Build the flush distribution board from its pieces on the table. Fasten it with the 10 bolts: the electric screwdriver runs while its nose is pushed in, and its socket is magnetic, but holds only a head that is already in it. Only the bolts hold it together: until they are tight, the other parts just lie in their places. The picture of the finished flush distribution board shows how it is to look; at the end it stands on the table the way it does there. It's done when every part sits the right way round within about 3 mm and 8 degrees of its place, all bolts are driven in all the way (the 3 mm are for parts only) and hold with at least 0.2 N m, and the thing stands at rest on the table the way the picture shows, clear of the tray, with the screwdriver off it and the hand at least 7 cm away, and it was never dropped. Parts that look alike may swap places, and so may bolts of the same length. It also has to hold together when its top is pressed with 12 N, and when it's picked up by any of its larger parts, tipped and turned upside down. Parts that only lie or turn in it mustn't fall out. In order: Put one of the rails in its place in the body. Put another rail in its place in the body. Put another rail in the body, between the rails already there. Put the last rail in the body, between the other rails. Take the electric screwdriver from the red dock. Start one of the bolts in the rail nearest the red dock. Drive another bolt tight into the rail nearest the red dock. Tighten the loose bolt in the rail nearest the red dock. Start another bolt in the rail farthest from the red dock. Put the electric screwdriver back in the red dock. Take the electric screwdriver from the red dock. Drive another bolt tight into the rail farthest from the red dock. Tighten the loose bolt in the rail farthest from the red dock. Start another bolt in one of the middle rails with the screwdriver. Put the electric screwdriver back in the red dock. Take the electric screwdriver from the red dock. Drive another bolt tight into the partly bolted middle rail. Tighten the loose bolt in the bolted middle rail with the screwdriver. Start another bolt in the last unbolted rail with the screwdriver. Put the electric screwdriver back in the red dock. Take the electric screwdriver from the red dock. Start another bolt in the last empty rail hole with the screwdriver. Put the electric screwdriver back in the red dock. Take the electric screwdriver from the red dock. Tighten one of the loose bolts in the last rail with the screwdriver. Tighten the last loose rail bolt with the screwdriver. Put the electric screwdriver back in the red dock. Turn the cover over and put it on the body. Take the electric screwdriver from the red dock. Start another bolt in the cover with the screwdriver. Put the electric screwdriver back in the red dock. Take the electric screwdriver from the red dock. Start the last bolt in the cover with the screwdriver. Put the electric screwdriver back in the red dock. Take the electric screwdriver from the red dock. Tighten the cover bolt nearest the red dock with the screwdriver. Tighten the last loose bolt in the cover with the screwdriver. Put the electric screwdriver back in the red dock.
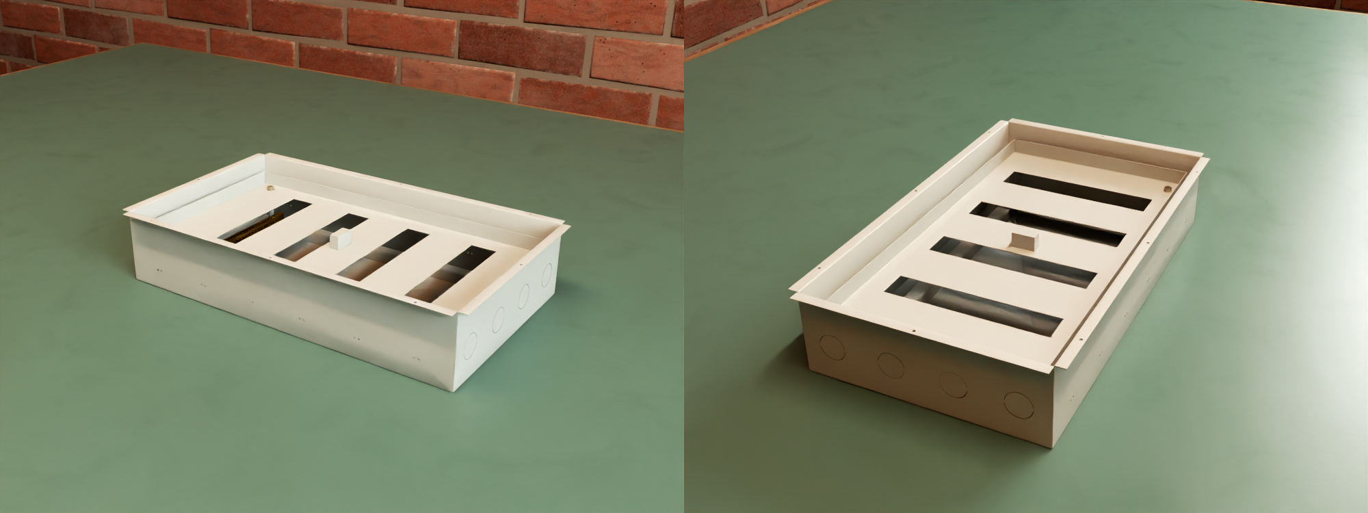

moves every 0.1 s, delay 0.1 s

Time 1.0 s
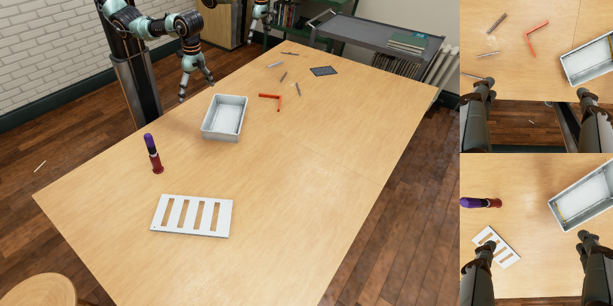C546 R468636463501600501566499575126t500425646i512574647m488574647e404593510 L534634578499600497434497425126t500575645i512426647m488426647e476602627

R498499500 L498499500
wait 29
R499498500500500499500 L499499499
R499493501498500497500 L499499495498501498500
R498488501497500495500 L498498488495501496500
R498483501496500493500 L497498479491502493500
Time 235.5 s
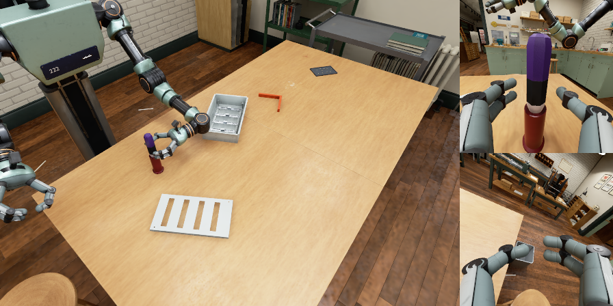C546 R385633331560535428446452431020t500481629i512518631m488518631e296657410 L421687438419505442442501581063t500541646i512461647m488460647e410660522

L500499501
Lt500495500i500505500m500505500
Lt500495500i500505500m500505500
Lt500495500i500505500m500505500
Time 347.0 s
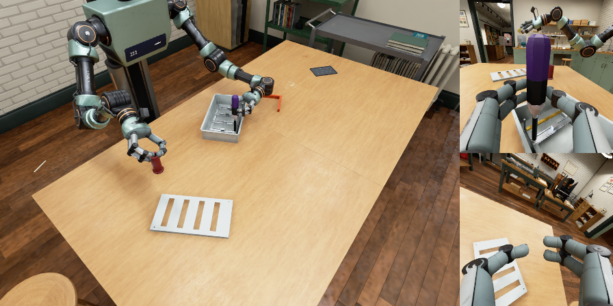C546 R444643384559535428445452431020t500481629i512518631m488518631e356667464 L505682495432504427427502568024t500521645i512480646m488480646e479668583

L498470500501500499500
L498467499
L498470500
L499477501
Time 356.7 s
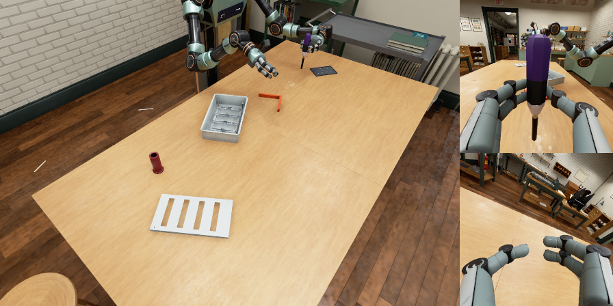C546 R545643499561535429447452431020t500481629i512518631m488518631e456667577 L604665611433505426426502567024t500521645i512480646m488480646e577668700

L511501510498493501500
L520503517498489501500
L527506524498485501500
L533507529497482501500
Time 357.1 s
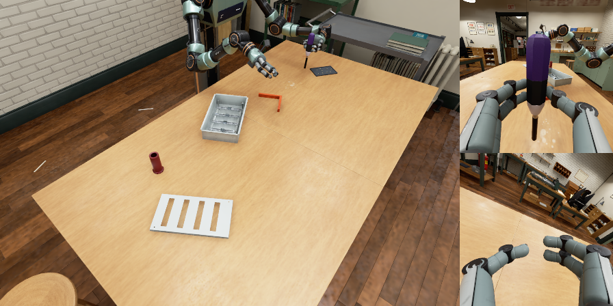C546 R545643499561535429447452431020t500481629i512518631m488518631e456667577 L612666616444503418418502557024t500521645i512480646m488480646e578670706

L537509533497481501500
L537509535499481501500
L534509536500481501500
L532508537501481500500
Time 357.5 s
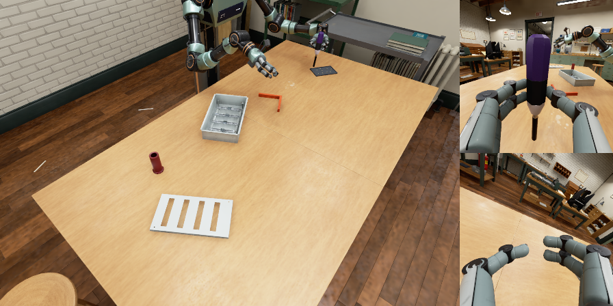C546 R545643499561535429447452431020t500481629i512518631m488518631e456667577 L629671630469500405405502531024t500521645i512480646m488480646e577672724

L529508536501482500500
L526510534502484500500
L522513529502487500500
L515513521502490499500
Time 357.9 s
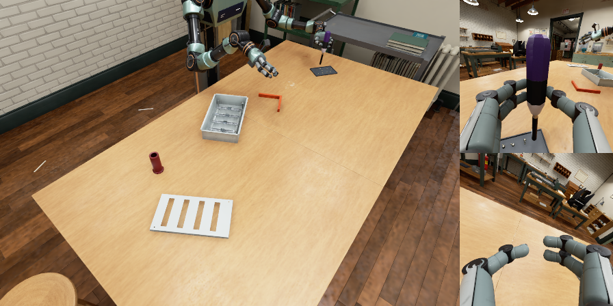C546 R545643499561535429447452431020t500481629i512518631m488518631e456667577 L642676645495503400400501506024t500521645i512480646m488480646e575671741

L509512513501494499500
L503508506
L500505502500499500500
L498501500
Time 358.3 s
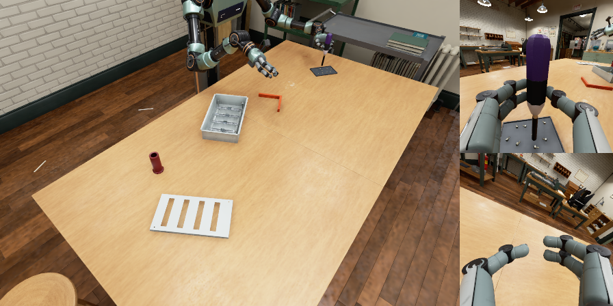C546 R545643499561535429447452431020t500481629i512518631m488518631e456667577 L646681650502504400400502498024t500521645i512480646m488480646e574670746

L498499500
hold
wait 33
L499499501
L498501502
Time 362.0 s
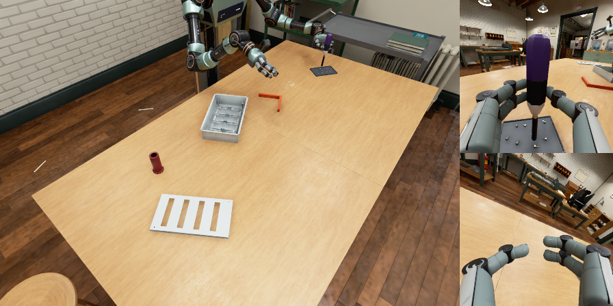C546 R545643499561535429447452431020t500481629i512518631m488518631e456667577 L646681649502504400400502498024t500521645i512480646m488480646e574670746

L497504502
L497506503
L498507503
L498506502
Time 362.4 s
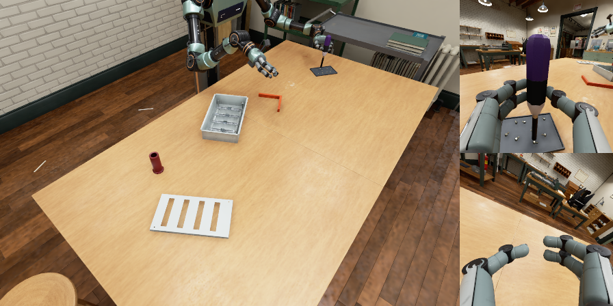C546 R545643499561535429447452431020t500481629i512518631m488518631e456667577 L646684650503504400400502498024t500521645i512480646m488480646e573671746

L499503501
L499501500
L499500500
hold
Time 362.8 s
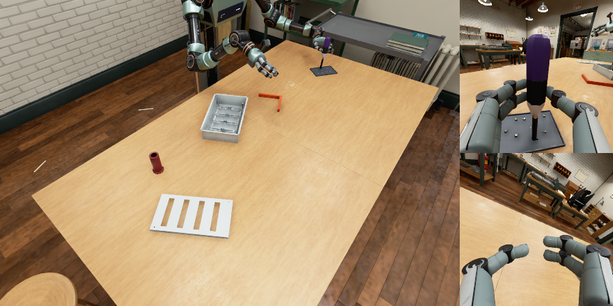C546 R545643499561535429447452431020t500481629i512518631m488518631e456667577 L646686650502504400400502498024t500521645i512480646m488480646e573671745

hold
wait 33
L498499501500501500500
L495499501500505500500
L492499501500510500500
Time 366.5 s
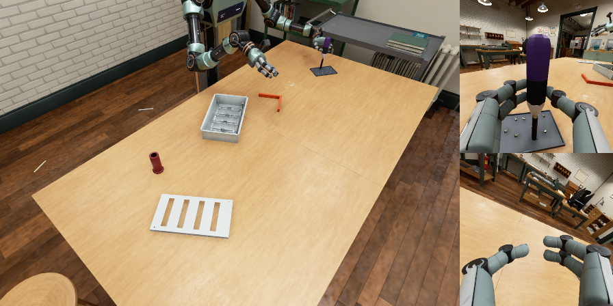C546 R545643499561535429447452431020t500481629i512518631m488518631e456667577 L645686651502504400400502498024t500521645i512480646m488480646e573671745

L490499500500514500500
L490498500500517500500
L491498499500517500500
L491498499500516500500
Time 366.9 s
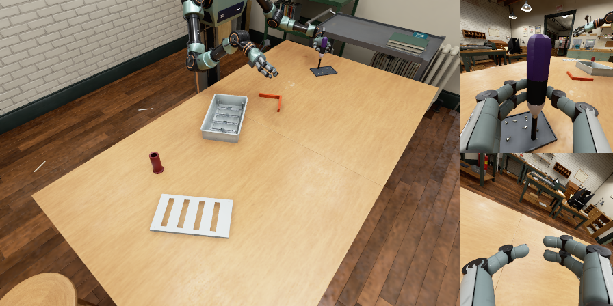C546 R545643499561535429447452431020t500481629i512518631m488518631e456667577 L641686651482504402402502518024t500521645i512480646m488480646e578669738

L493498500500512500500
L495498501500507500500
L497498501
L499496500
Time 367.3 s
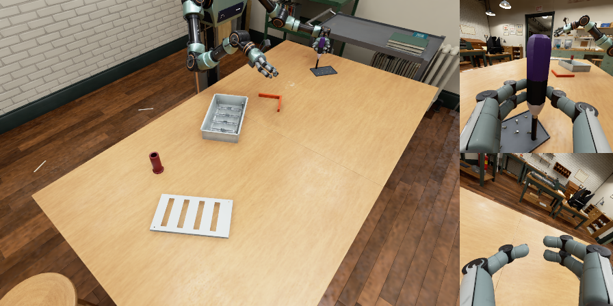C546 R545643499561535429447452431020t500481629i512518631m488518631e456667577 L638686651465504406406502535024t500521645i512480646m488480646e584666730

L499492500
L498486499
L498485498
L498486497500500500500
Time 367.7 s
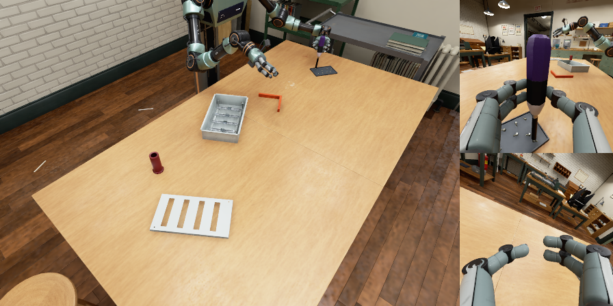C546 R545643499561535429447452431020t500481629i512518631m488518631e456667577 L638684650464504407407502536024t500521645i512480646m488480646e584666731

L498490498
hold
hold
hold
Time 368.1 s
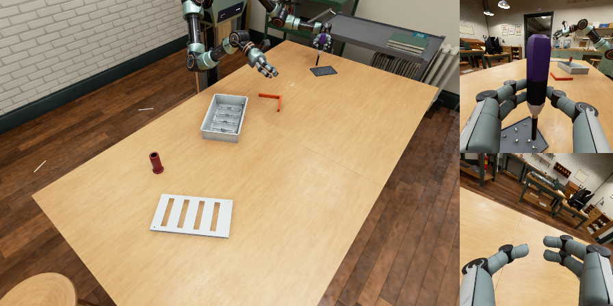C546 R545643499561535429447452431020t500481629i512518631m488518631e456667577 L638680649464504407407502536024t500521645i512480646m488480646e584666732

hold
hold
hold
hold
hold
hold
hold
hold
hold
hold
hold
Li500517494
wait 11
Lt500476490
hold
hold
hold
hold
hold
hold
hold
hold
hold
hold
L501497499502499500500
L505496497504498501500
L510493493507496503500
L516491488512494505500
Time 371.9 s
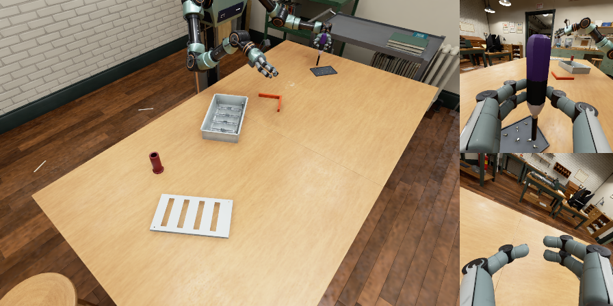C546 R545643499561535429447452431020t500481629i512518631m488518631e456667577 L639680649466507406406500534024t500521645i512480646m488480646e584665732

L522488484516491505500
L525488483518488506500
L527489484519486506500
L526491486518485505500
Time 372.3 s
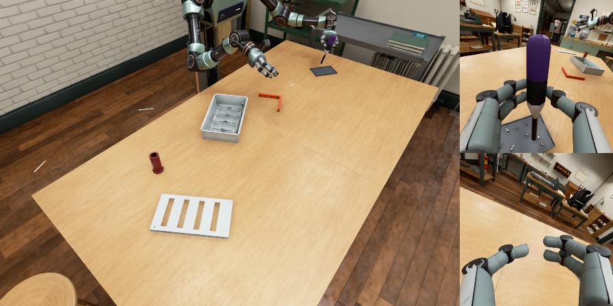C546 R545643499561535429447452431020t500481629i512518631m488518631e456667577 L649677642477526406403486520024t500521645i512480646m488480646e588662727

L525492488518483504500i500518494
L523494490518482504500
L520498493516481503500
L519499495516480502500
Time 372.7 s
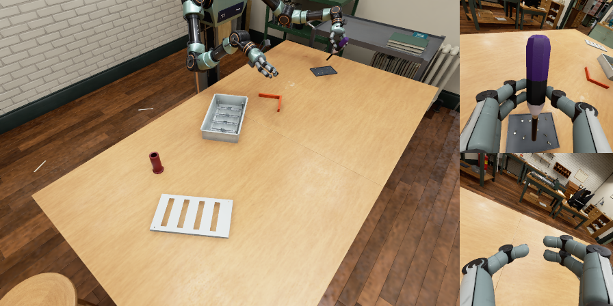C546 R545643499561535429447452431020t500481629i512518631m488518631e456667577 L661675636496550413403477491024t500521645i512479646m488480646e591658720

L517501498515480501500t500477490
L515503500514481501500
L512506501514480501500
L509508502515479500500
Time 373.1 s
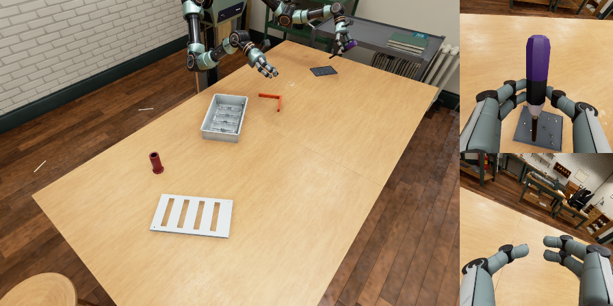C546 R545643499561535429447452431020t500481629i512518631m488518631e456667577 L670677635518568429411480459024t500521645i512479647m488480646e591657713

L505508504514479499500
L502508505513479499500
L498509505512478499500
L496509506511478498500
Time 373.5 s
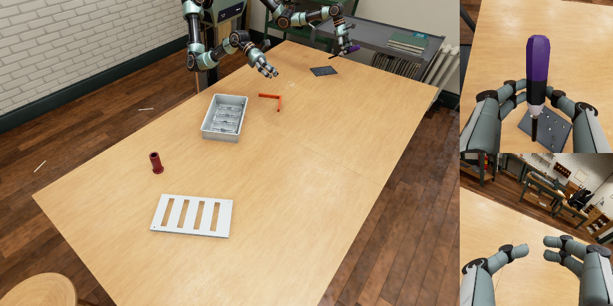C546 R545643499561535429447452431020t500481629i512518631m488518631e456667577 L673682637536581454429492430024t500521645i512479647m488480646e588659703

L492508506510478498500
L489507506508477497500
L487507505507477496500
L486508505506479496500
